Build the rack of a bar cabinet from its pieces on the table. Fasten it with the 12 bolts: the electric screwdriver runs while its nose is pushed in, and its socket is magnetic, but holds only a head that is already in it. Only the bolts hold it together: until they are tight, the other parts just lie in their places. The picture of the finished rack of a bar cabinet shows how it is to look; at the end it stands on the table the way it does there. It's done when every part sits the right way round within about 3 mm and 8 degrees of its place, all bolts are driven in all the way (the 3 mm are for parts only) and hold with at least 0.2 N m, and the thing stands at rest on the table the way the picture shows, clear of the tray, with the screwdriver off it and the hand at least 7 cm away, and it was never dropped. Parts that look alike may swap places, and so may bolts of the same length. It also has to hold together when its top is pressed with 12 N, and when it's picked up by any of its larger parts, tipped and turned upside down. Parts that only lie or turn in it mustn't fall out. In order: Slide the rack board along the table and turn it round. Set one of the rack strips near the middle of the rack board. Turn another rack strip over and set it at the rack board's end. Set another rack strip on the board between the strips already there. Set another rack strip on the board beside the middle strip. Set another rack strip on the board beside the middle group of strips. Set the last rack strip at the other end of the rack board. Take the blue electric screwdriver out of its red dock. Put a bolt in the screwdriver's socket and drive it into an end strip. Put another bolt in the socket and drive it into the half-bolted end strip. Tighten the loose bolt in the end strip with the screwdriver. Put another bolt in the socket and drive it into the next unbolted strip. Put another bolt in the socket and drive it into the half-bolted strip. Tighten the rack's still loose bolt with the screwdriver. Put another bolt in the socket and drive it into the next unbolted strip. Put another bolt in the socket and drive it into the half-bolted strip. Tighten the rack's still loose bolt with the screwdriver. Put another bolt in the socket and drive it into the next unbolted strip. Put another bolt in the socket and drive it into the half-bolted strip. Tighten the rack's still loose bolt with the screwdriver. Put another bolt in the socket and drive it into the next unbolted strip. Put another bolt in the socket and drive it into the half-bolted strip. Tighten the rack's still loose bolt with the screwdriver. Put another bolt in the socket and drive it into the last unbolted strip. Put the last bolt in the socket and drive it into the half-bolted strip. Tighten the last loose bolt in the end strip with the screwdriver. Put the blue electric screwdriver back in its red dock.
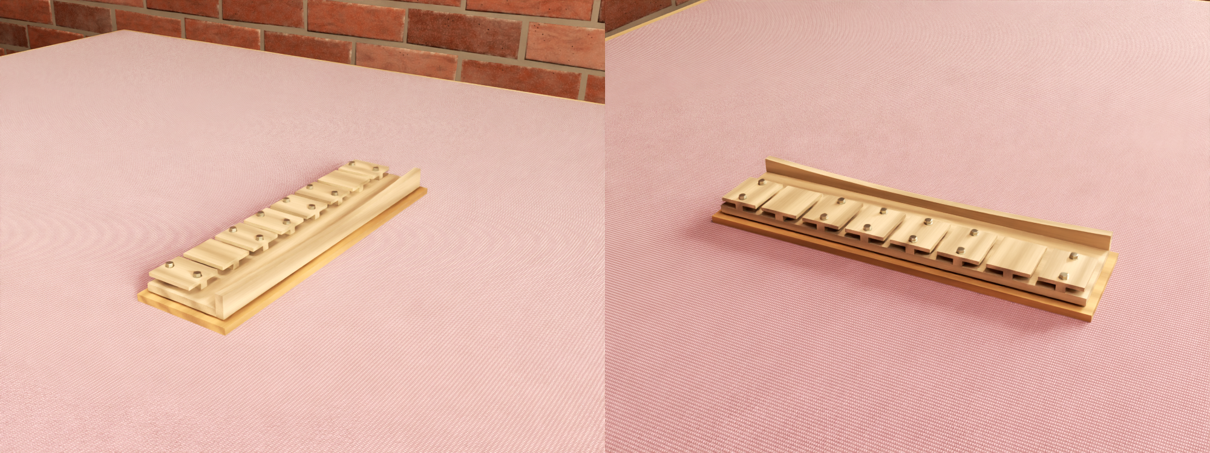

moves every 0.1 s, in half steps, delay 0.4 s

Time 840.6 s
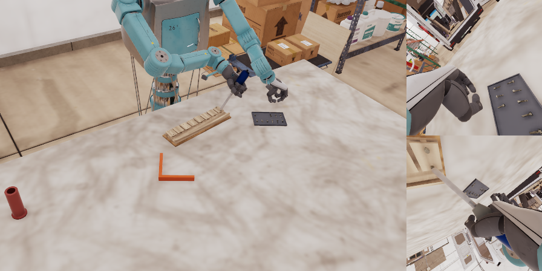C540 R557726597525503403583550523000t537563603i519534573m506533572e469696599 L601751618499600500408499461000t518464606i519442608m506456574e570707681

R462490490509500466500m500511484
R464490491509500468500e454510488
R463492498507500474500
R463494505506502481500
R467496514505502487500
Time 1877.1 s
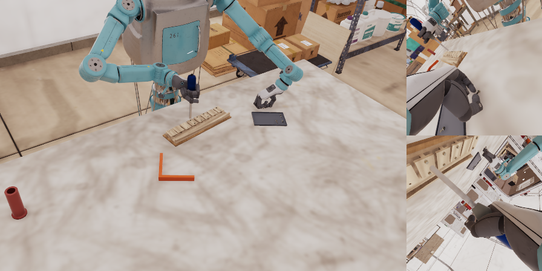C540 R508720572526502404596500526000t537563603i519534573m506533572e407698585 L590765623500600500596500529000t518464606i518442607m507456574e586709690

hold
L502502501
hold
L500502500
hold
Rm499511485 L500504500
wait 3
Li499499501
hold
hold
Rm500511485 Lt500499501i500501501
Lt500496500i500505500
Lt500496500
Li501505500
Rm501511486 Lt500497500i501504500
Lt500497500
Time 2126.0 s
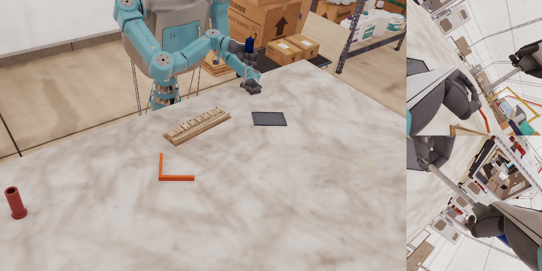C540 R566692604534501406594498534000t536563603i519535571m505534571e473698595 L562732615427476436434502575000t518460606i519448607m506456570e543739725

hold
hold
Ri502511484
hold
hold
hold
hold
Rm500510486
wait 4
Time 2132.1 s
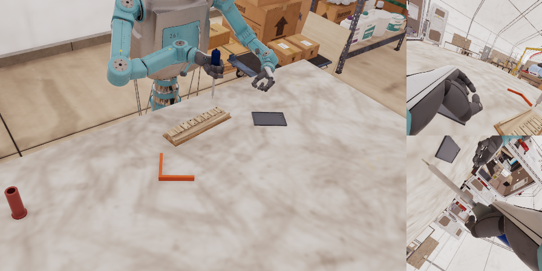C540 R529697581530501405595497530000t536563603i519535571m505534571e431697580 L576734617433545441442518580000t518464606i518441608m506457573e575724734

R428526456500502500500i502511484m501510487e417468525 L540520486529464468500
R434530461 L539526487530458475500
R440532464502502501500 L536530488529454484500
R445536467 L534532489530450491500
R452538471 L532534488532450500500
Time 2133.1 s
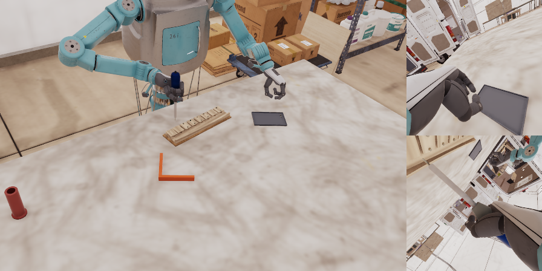C540 R491711558527502404596498527000t536563603i520535571m506534571e387684590 L597744612496595468413512548000t518464606i518441608m506457574e573727708

R500508500 L516520493521458503500
R502504501 L510512494515470502500
L506508497509480500500
R500500500 L503504499504490500500
hold
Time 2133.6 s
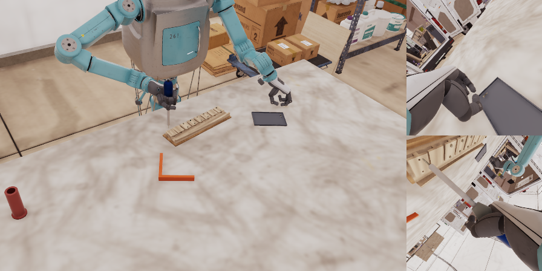C540 R485718555527502404596498526000t536563603i520535571m506534571e384683592 L604751610500600492400500505000t518464606i518441608m506457574e567723685

hold
L500502500
R500498500501500498500i501511484
hold
hold
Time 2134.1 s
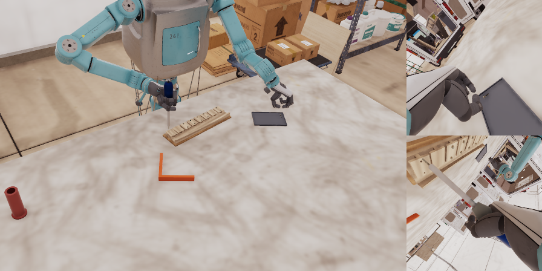C540 R485719555526502404596498526000t536563603i520535571m506534571e384684592 L606753610500600500401500488000t518464606i518441608m506457574e566719677

Rm500510487
hold
hold
Ri502511484
hold
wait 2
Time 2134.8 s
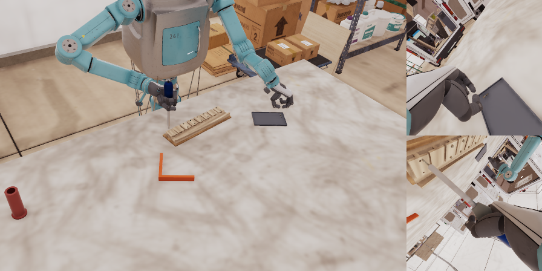C540 R485718555526501404596497526000t536563603i519535571m505534571e384684592 L606753610500600500401500488000t518464606i518441608m506457574e566719677

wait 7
Ri503511484
hold
hold
hold
hold
hold
hold
Ri502511484
hold
hold
hold
hold
Rm500510486
hold
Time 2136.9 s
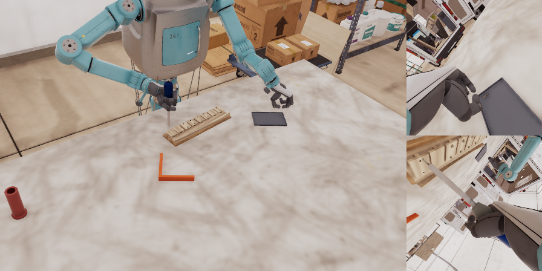C540 R485718555526501404596497526000t536563603i520535571m505534571e384684592 L606753610500600500401500488000t518464606i518441608m506457574e566719677

hold
hold
hold
hold
hold
Ri501511484
hold
hold
hold
hold
hold
hold
Ri502511485
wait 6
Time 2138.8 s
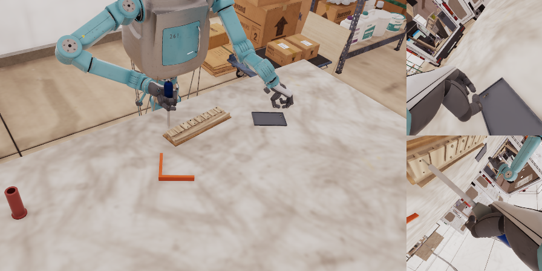C540 R485718555526501404596497526000t536563603i519535571m505534571e384684592 L606753610500600500401500488000t518464606i518441608m506457574e566719677

hold
Ri503511484
hold
hold
Rm501510487
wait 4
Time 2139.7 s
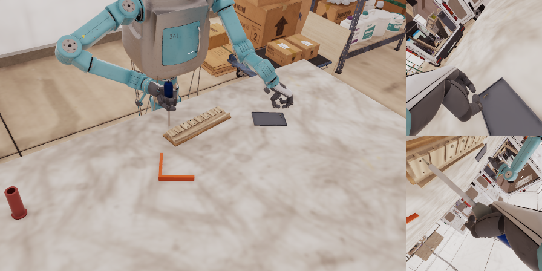C540 R485718555526501404596497526000t536563603i520535571m505534571e384684592 L606753610500600500401500488000t518464606i518441608m506457574e566719677

Ri502511485
hold
Rm500510487
hold
hold
Ri501511484
hold
Rm500510486
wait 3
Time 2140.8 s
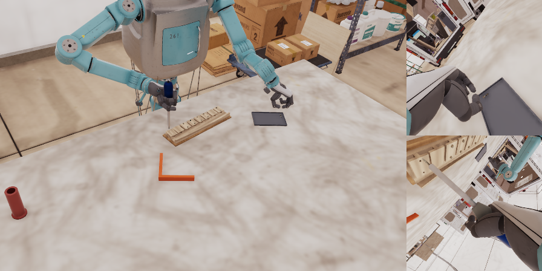C540 R485718555526501404596497526000t536563603i520535571m506534571e384684592 L606753610500600500401500488000t518464606i518441608m506457574e566719677

hold
hold
hold
hold
Rm500510487
Ri502511484
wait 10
Ri503511484
hold
hold
hold
hold
Rm500510486
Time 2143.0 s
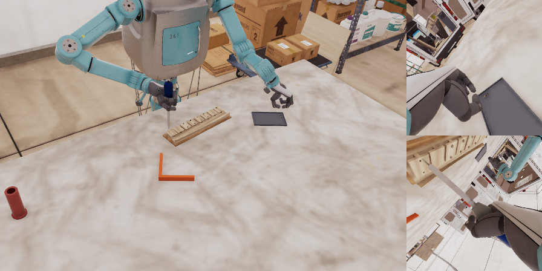C540 R485718555526501404596497526000t536563603i520535571m505534571e384684592 L606753610500600500401500488000t518464606i518441608m506457574e566719677

hold
Ri502511484
hold
hold
hold
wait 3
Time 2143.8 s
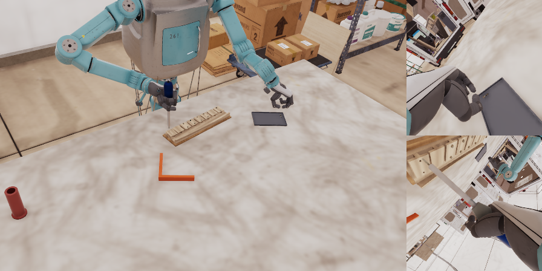C540 R485718555526501404596497526000t536563603i520535571m505534571e384684592 L606753610500600500401500488000t518464606i518441608m506457574e566719677

hold
hold
hold
Ri501511484
hold
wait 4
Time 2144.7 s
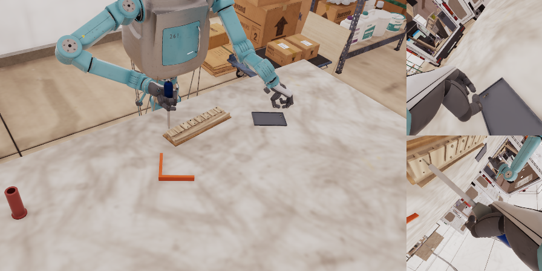C540 R485718555526501404596497526000t536563603i519535571m505534571e384684592 L606753610500600500401500488000t518464606i518441608m506457574e566719677

hold
hold
Ri502511484
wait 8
Ri503511485
hold
hold
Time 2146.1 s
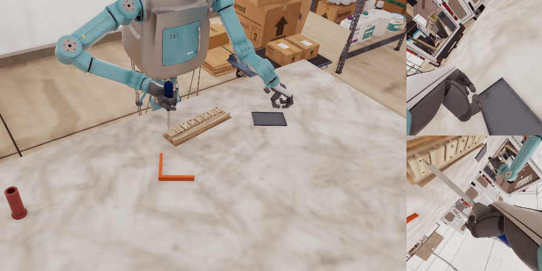C540 R485718555526501404596497526000t536563603i519535571m505534571e384684592 L606753610500600500401500488000t518464606i518441608m506457574e566719677

hold
hold
hold
hold
Ri502511484
hold
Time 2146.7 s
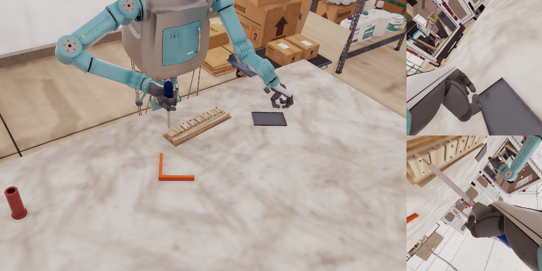C540 R485718555526501404596497526000t536563603i520535571m505534571e384684592 L606753610500600500401500488000t518464606i518441608m506457574e566719677

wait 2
R501498498
R504500493
R506500490
R504500493
R501500498
R499502502
Ri501511484
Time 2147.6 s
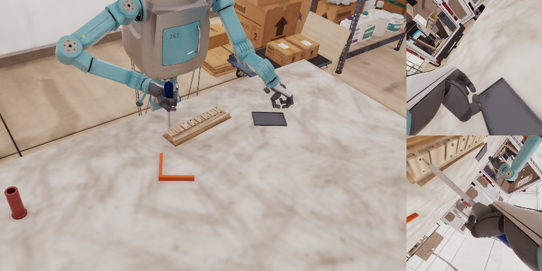C540 R486719554526501404596497526000t536563603i520535571m505534571e385684592 L606753610500600500401500488000t518464606i518441608m506457574e566719677

R502504501
hold
R500502500
R500502500m501510487
hold
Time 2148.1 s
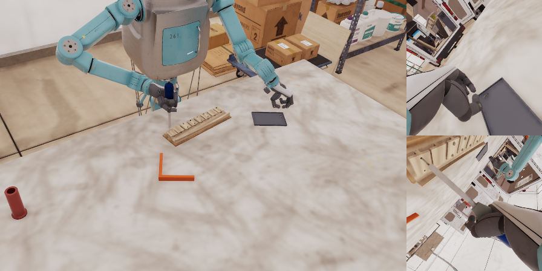C540 R486719553526501404596497526000t536563603i519535571m505534571e385684592 L606753610500600500401500488000t518464606i518441608m506457574e566719677

R500502500
R500502500i502511484
hold
R500500500
hold
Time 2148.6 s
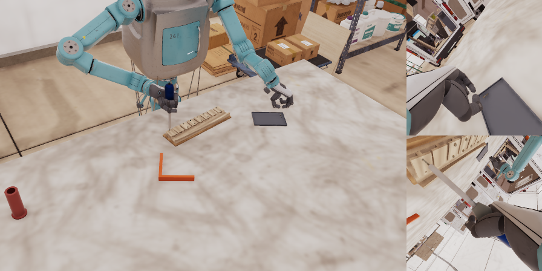C540 R486720553526501404596497526000t536563603i519535571m506534571e386685592 L606753610500600500401500488000t518464606i518441608m506457574e566719677

hold
Rm500510487
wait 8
Ri503511484
hold
hold
hold
hold
hold
hold
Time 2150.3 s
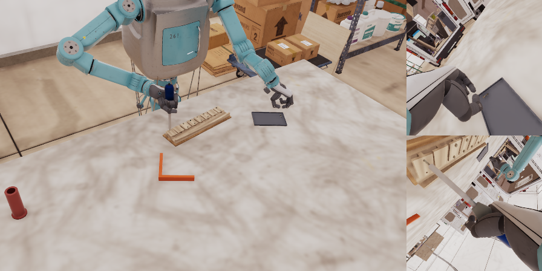C540 R486720553526501404596497526000t536563603i520535571m506534571e386685592 L606753610500600500401500488000t518464606i518441608m506457574e566719677

Ri502511485
hold
Rm499510486
hold
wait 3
Ri501511484
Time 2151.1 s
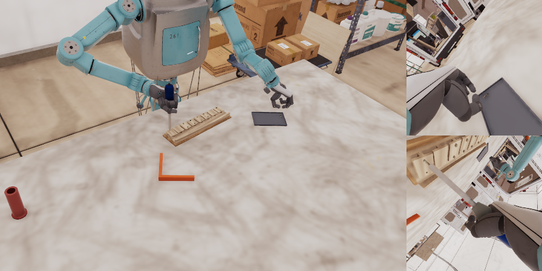C540 R486720553526501404596497526000t536563603i520535571m505534571e386685592 L606753610500600500401500488000t518464606i518441608m506457574e566719677

Rm500510487
hold
hold
Rm501510487
hold
hold
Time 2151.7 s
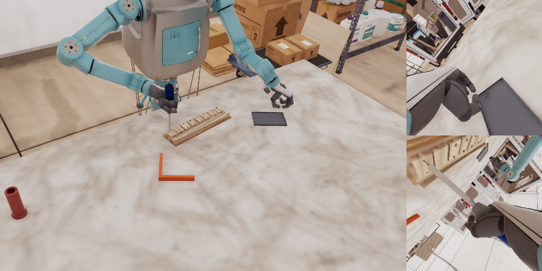C540 R486720553526501404596497526000t536563603i519535571m505534571e386685592 L606753610500600500401500488000t518464606i518441608m506457574e566719677

Ri502511484
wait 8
Ri503511484
hold
hold
hold
hold
hold
Ri502511484
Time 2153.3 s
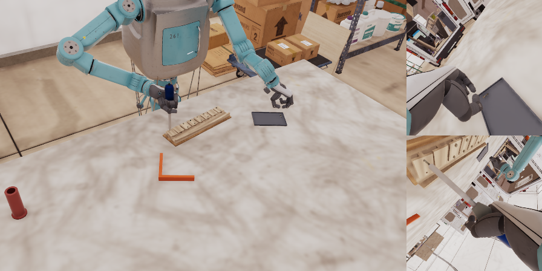C540 R486720553526501404596497526000t536563603i520535571m506534571e386685592 L606753610500600500401500488000t518464606i518441608m506457574e566719677

Rm500510486
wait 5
Ri501511484
Rm499510486
hold
hold
hold
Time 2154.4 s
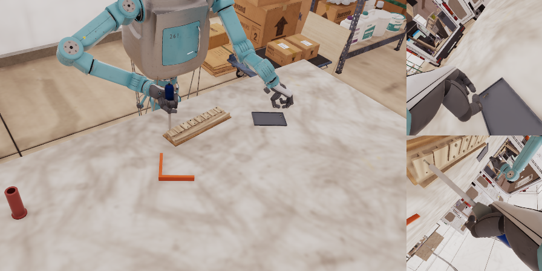C540 R486720553526501404596497526000t536563603i520535571m506534571e386685592 L606753610500600500401500488000t518464606i518441608m506457574e566719677

hold
Rm500510487
hold
Ri502511485m501510487
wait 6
Ri503511484
hold
hold
hold
hold
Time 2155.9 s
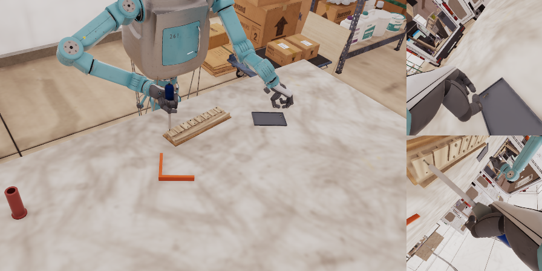C540 R486720553526501404596497526000t536563603i519535571m506534571e386685592 L606753610500600500401500488000t518464606i518441608m506457574e566719677

hold
hold
Ri502511485
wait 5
Ri501511484
hold
R497500501
R496502500m500510487
hold
R498502499
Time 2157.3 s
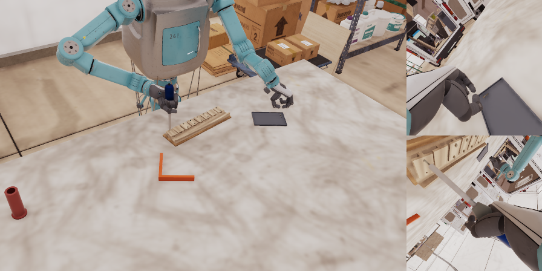C540 R486720553526501404596497526000t536563603i520535571m506534571e386685592 L606753610500600500401500488000t518464606i518441608m506457574e566719677

R498502499
R500502500
R500502500
hold
R500500500i502511484
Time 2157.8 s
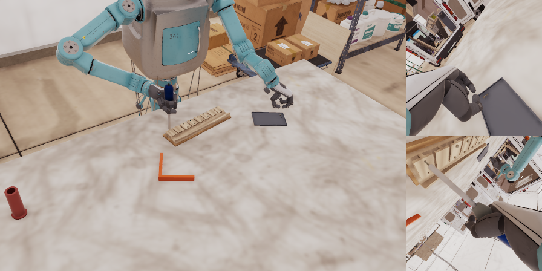C540 R486721553526501404596497526000t536563603i519535571m505534571e385685592 L606753610500600500401500488000t518464606i518441608m506457574e566719677

R500500500
R500502500
R500502500
R500502500
R500504500
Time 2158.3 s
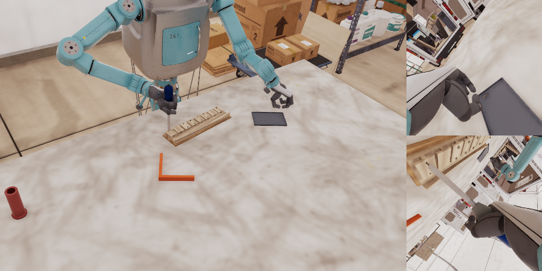C540 R486722553526501404596497526000t536563603i519535571m505534571e386685592 L606753610500600500401500488000t518464606i518441608m506457574e566719677

hold
R500506500
R500508500
hold
R499508502e506498497
Ri503511485
